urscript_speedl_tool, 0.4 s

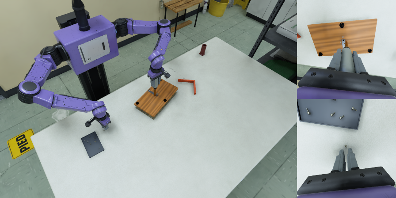R -273 1056 584, 0 100 0, -77 0 64, 12. L 49 901 817, 1 100 0, -79 1 -61, 32. Base. Camera 1088, 0 79 61, 100 0 0

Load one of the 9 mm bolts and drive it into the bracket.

speedl(in_tool([0.001, -0.005, 0.014, 0.00, 0.00, 0.26]), a=5) # right
rq_move(222) # right
speedl(in_tool([0.000, 0.000, 0.008, 0.00, 0.00, 0.00]), a=5) # left
rq_move(255) # left
set_base([0.000, 0.000, 0.000])
